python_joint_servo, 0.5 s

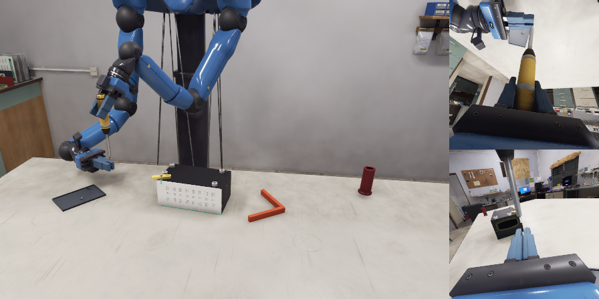R joints 24 6 72 90 -89 78, 521 -167 99, 43 90 -1, 90 -43 0, 5. L joints -41 30 107 -4 -97 4, 540 -170 295, 51 -36 -78, 58 81 0, 34. Torso joints 657. Base. Camera 1505 341 609, -91 -10 -39, -11 99 1
right.servo_j([0.416, 0.109, 1.250, 1.573, -1.553, 1.358])
right.gripper.move(0.005)
left.servo_j([-0.723, 0.522, 1.861, -0.070, -1.698, 0.072])
left.gripper.move(0.034)
torso.move(0.657)
base.move(0.000, 0.000, 0.000)

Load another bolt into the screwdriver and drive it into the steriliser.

right.servo_j([0.398, 0.097, 1.303, 1.542, -1.553, 1.302])
right.gripper.move(0.002)
left.servo_j([-0.694, 0.535, 1.903, -0.064, -1.751, 0.061])
left.gripper.move(0.024)
